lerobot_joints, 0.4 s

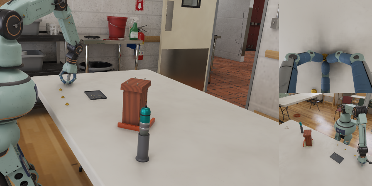R joints -42 64 80 21 35 70, 374 439 6, -18 18 -97, 67 -69 -25, 9, tips 0 -14 134, 10 6 133, -10 6 132. Torso joints 321. Base. Camera -101 -1245 494, 50 81 -29, 86 -51 6
{"j1.pos": -42.2, "j2.pos": 64.3, "j3.pos": 79.7, "j4.pos": 21.0, "j5.pos": 35.3, "j6.pos": 70.4, "grip.pos": 6, "thumb_x.pos": 0.0, "thumb_y.pos": -14.2, "thumb_z.pos": 133.9, "index_x.pos": 10.0, "index_y.pos": 5.7, "index_z.pos": 133.0, "middle_x.pos": -9.9, "middle_y.pos": 5.9, "middle_z.pos": 132.3, "t1.pos": 320.6, "forward.pos": 0.0, "left.pos": 0.0, "turn_left.pos": 0.0}

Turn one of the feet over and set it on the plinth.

{"j1.pos": -35.1, "j2.pos": 68.6, "j3.pos": 75.3, "j4.pos": 40.7, "j5.pos": 46.0, "j6.pos": 48.7, "grip.pos": 4, "thumb_x.pos": 0.0, "thumb_y.pos": -10.3, "thumb_z.pos": 133.0, "index_x.pos": 10.4, "index_y.pos": 5.9, "index_z.pos": 132.6, "middle_x.pos": -10.0, "middle_y.pos": 5.9, "middle_z.pos": 132.2, "t1.pos": 320.5, "forward.pos": -0.1, "left.pos": 0.1, "turn_left.pos": 0.0}
